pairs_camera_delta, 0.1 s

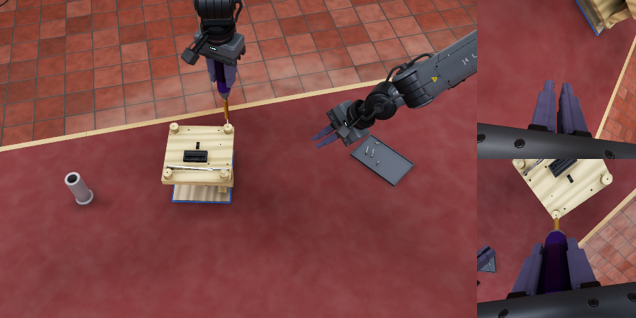R -35 -184 1022, 4 55 84, -89 -37 28, 29. L 210 -49 1162, -55 39 74, -49 -87 10, 10. Base. Camera 1078, -4 -54 -84

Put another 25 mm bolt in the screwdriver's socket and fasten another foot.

R: position x=+0 y=+0 z=-1 grip=-10 | L: position x=+48 y=-7 z=+22 rotation rx=+3.1 ry=+5.3 rz=-14.1 grip=+1 | base forward=+0 left=+0 turn_left=+0.0
